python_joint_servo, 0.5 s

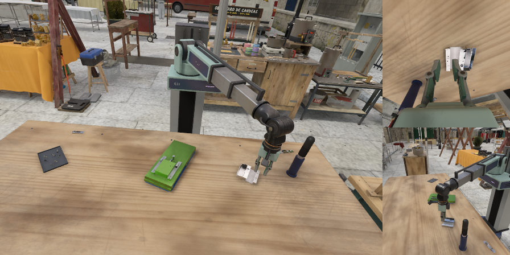R joints -28 84 136 136 0 -84 55, 691 337 91, -1 0 -100, -45 -89 1, 27. Torso joints 670. Base. Camera 1270 -1 686, -82 3 -57, -1 100 8
arm.servo_j([-0.486, 1.459, 0.136, 0.136, -0.001, -1.468, 0.956])
arm.gripper.move(0.027)
torso.move(0.670)
base.move(0.000, 0.000, 0.000)

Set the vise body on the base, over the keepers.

arm.servo_j([-0.470, 1.417, 0.138, 0.138, -0.003, -1.426, 0.954])
